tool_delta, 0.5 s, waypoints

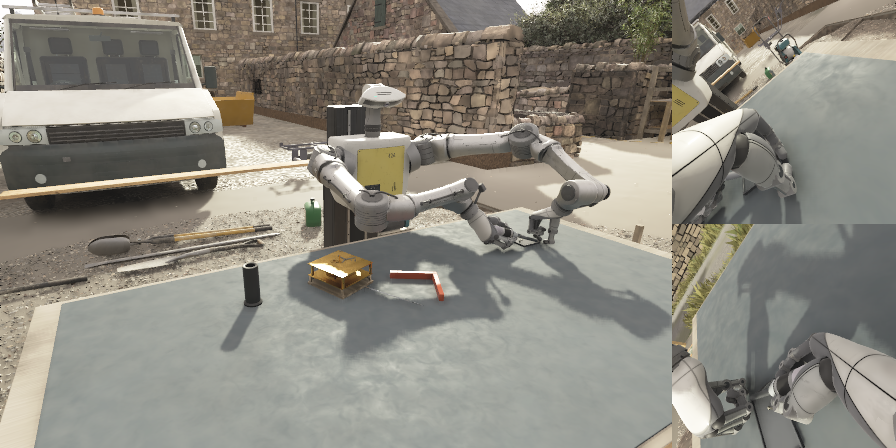R 586 507 1312, 90 32 29, 2 64 -77, 21, tips 15 31 133, 25 69 134, 7 67 134, -11 46 60. L 709 543 1333, 0 100 0, 37 0 -93, 1, tips 18 -38 122, 19 -63 124, 7 -47 80, -11 -43 71. Base. Camera 549, 0 33 94, 100 1 0

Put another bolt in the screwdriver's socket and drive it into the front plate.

R499500493499499500485t496525491i498490497m500496498r500500501 L501500501500500500501t500499500i500501500m500500500r500500500 B500500500
